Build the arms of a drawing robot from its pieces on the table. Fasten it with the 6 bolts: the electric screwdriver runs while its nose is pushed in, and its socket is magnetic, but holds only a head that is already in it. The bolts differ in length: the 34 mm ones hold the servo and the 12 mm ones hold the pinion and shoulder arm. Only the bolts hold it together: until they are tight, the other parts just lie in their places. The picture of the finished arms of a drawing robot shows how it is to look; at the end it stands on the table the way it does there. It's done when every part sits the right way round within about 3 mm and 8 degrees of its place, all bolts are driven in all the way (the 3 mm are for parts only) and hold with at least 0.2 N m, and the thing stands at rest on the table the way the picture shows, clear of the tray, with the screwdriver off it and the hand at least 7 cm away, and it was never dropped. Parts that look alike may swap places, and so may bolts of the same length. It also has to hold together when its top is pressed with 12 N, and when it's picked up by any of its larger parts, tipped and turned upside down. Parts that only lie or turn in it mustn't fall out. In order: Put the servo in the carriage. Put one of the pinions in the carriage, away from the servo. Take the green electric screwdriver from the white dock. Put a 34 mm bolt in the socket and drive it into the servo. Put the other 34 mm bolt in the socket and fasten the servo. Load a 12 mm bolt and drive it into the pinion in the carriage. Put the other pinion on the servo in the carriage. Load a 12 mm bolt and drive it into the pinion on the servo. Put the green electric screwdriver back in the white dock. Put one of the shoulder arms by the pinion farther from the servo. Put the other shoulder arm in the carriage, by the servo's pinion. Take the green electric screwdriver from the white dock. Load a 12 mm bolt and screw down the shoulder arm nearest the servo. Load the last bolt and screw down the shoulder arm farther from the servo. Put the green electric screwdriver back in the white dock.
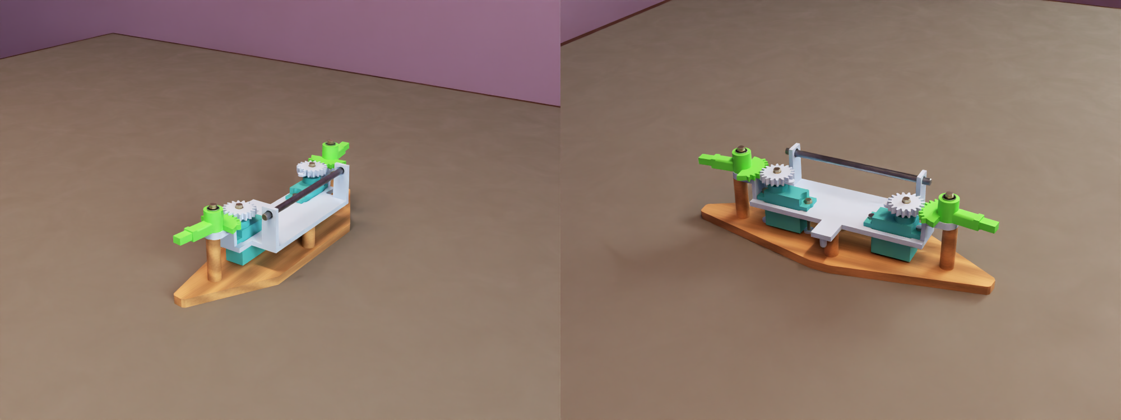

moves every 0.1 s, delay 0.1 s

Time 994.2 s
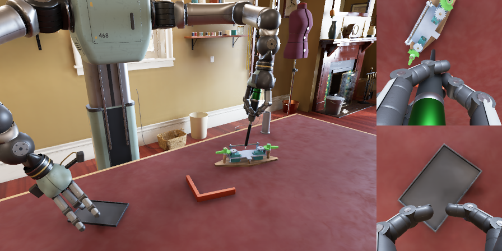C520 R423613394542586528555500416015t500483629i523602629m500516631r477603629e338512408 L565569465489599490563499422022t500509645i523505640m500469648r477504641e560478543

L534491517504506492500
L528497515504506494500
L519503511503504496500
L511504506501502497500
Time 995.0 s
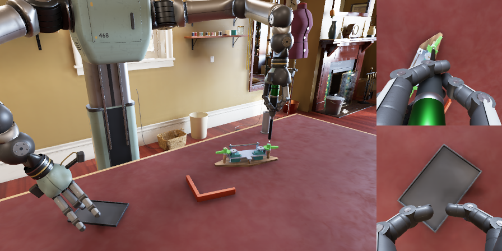C520 R423613394542586528555500416015t500483629i523602629m500516631r477603629e338511408 L582570473500600496554497416022t500509645i523505640m500469648r477504641e560476543

hold
hold
hold
hold
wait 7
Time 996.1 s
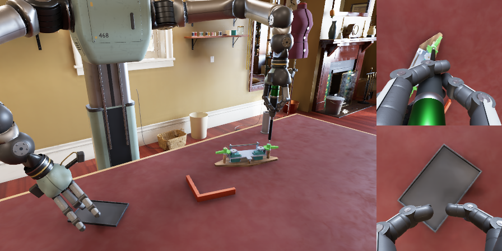C520 R423613394542586528555500416015t500483629i523602629m500516631r477603629e338511408 L582570473500600496554497416022t500509645i523505640m500469648r477504641e560476543

hold
hold
hold
hold
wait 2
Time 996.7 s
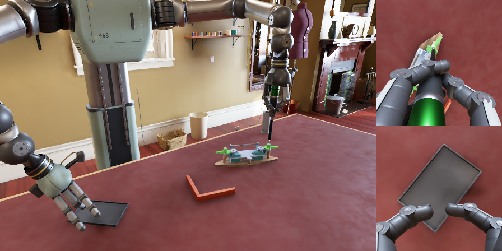C520 R423613394542586528555500416015t500483629i523602629m500516631r477603629e338511408 L582570473500600496554497416022t500509645i523505640m500469648r477504641e560476543

hold
hold
hold
hold
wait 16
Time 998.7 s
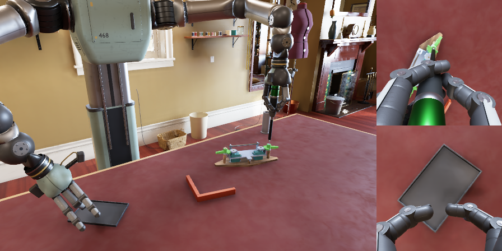C520 R423613394542586528555500416015t500483629i523602629m500516631r477603629e338511408 L582570473500600496554497416022t500509645i523505640m500469648r477504641e560476543

hold
hold
hold
hold
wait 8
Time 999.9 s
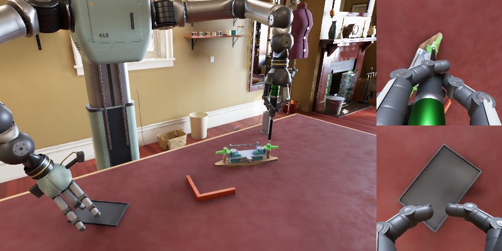C520 R423613394542586528555500416015t500483629i523602629m500516631r477603629e338511408 L582570473500600496554497416022t500509645i523505640m500469648r477504641e560476543

hold
hold
hold
hold
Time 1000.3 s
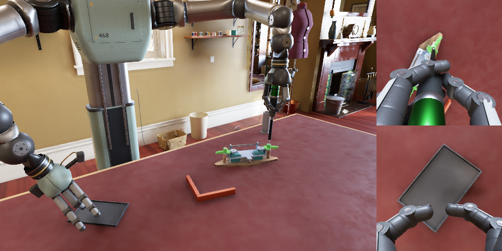C520 R423613394542586528555500416015t500483629i523602629m500516631r477603629e338511408 L582570473500600496554497416022t500509645i523505640m500469648r477504641e560476543

hold
hold
hold
hold
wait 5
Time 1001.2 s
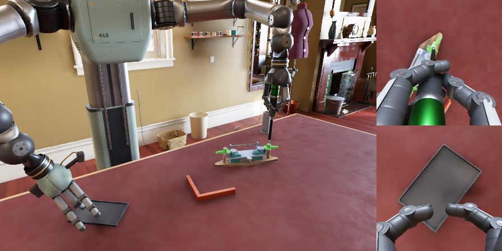C520 R423613394542586528555500416015t500483629i523602629m500516631r477603629e338511408 L582570473500600496554497416022t500509645i523505640m500469648r477504641e560476543

hold
hold
hold
hold
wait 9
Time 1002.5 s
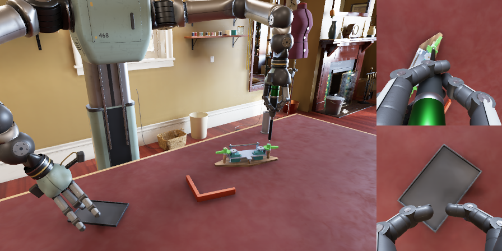C520 R423613394542586528555500416015t500483629i523602629m500516631r477603629e338511408 L582570473500600496554497416022t500509645i523505640m500469648r477504641e560476543

hold
hold
hold
hold
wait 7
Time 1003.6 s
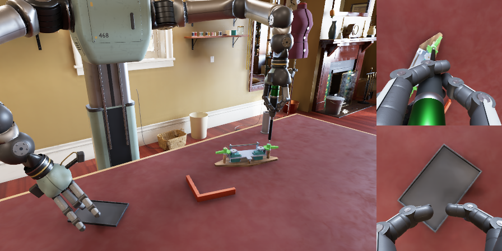C520 R423613394542586528555500416015t500483629i523602629m500516631r477603629e338511408 L582570473500600496554497416022t500509645i523505640m500469648r477504641e560476543

hold
hold
hold
hold
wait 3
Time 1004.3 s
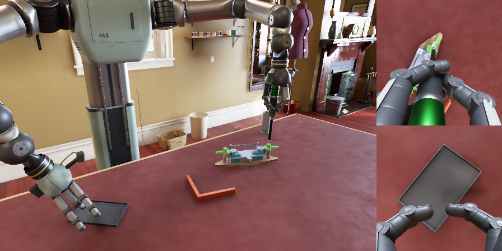C520 R423613394542586528555500416015t500483629i523602629m500516631r477603629e338511408 L582570473500600496554497416022t500509645i523505640m500469648r477504641e560476543

hold
hold
hold
hold
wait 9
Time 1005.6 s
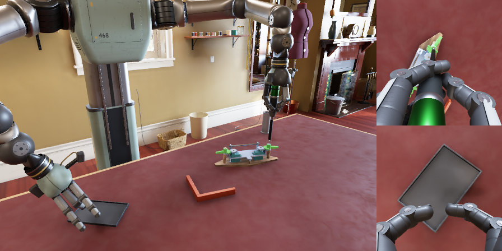C520 R423613394542586528555500416015t500483629i523602629m500516631r477603629e338511408 L582570473500600496554497416022t500509645i523505640m500469648r477504641e560476543

hold
hold
hold
hold
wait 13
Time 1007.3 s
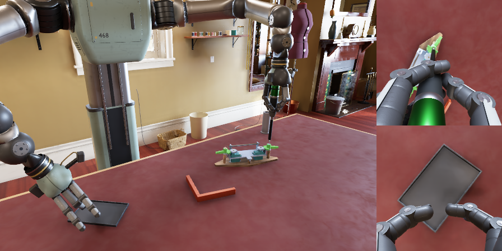C520 R423613394542586528555500416015t500483629i523602629m500516631r477603629e338511408 L582570473500600496554497416022t500509645i523505640m500469648r477504641e560476543

L498499500501500499500
hold
L497499500501500499500
L497499501501500498500
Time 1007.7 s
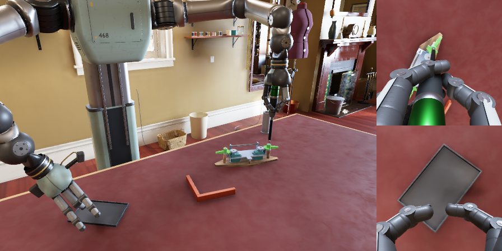C520 R423613394542586528555500416015t500483629i523602629m500516631r477603629e338511408 L582570473502600498554497416022t500509645i523505640m500469648r477504641e560476542

L497499501
hold
hold
hold
hold
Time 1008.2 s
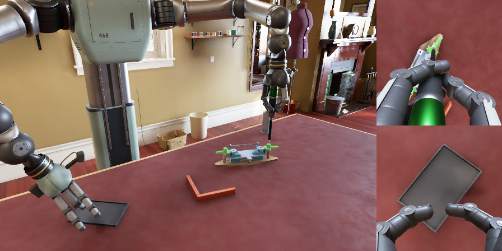C520 R423613394542586528555500416015t500483629i523602629m500516631r477603629e338511408 L581570473503600498554497416022t500509645i523505640m500469648r477504641e560476542

hold
hold
hold
hold
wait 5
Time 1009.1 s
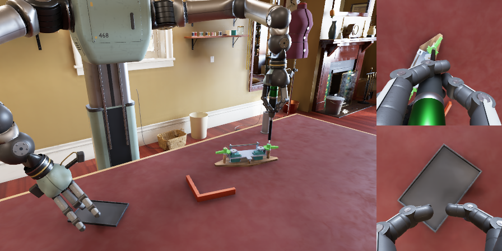C520 R423613394542586528555500416015t500483629i523602629m500516631r477603629e338511408 L581570473503600498554497416022t500509645i523505640m500469648r477504641e560476542

hold
hold
hold
hold
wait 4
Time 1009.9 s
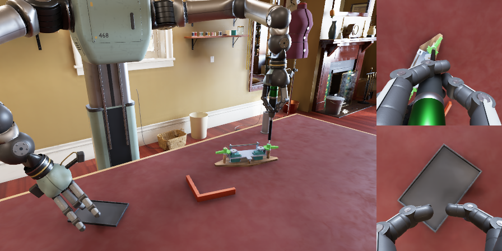C520 R423613394542586528555500416015t500483629i523602629m500516631r477603629e338511408 L581570473503600498554497416022t500509645i523505640m500469648r477504641e560476542

hold
hold
hold
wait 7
Lr500499500
